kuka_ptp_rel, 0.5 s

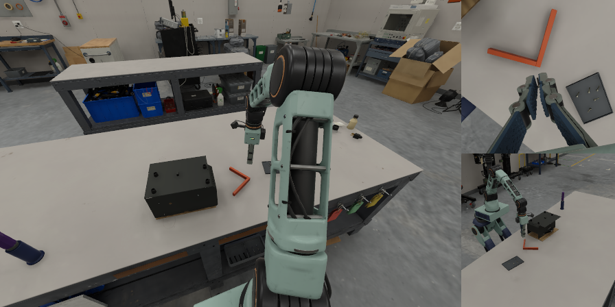R joints 26 34 11 92 -7 55 -76, 535 -170 150, 1 0 -100, 89 -46 1, 6. Torso joints 305. Base. Camera 0 108 691, 72 -25 -65, -32 -95 0

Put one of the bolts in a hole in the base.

PTP_REL {A1 -6.24, A2 -7.44, A3 5.67, A4 5.75, A5 -1.02, A6 2.48, A7 -2.71}
GRIP(0.0)
